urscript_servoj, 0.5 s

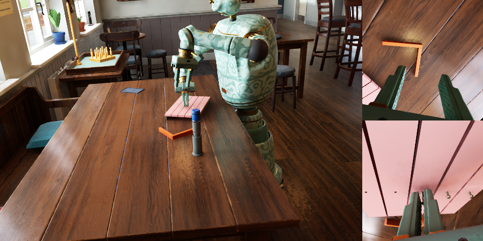R joints 55 29 -71 120 71 -81 28, 402 21 56, 17 55 -82, -97 26 -3, 6. L joints 115 63 -89 108 128 -112 2, 514 321 271, 21 0 -98, 96 17 21, 47. Torso joints 260. Base. Camera 937 1638 683, -27 -88 -39, -95 32 -6
servoj([0.9552, 0.5035, -1.2346, 2.1010, 1.2378, -1.4198, 0.4853]) # right
rq_move(241) # right
servoj([2.0023, 1.0924, -1.5590, 1.8857, 2.2309, -1.9510, 0.0319]) # left
rq_move(146) # left
set_torso([0.260])
set_base([0.000, 0.000, 0.0000])

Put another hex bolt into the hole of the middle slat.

servoj([0.9497, 0.5010, -1.2370, 2.0906, 1.2307, -1.4121, 0.4766]) # right
rq_move(209) # right
set_base([0.000, 0.000, 0.0001])
